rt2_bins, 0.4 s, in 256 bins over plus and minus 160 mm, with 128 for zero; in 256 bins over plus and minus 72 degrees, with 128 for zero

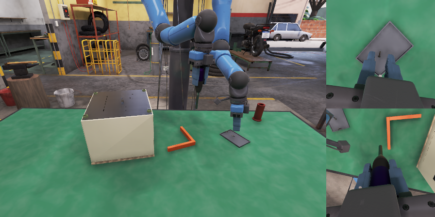R 535 116 273, 0 0 -100, 59 -81 0, 31. L 522 312 61, 5 16 -99, 95 -31 0, 22. Base. Camera 1218 66 492, -88 -13 -46, -15 99 1

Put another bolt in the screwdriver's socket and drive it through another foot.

0 128 128 128 128 128 128 197 128 128 128 128 128 129 196 128 128 128
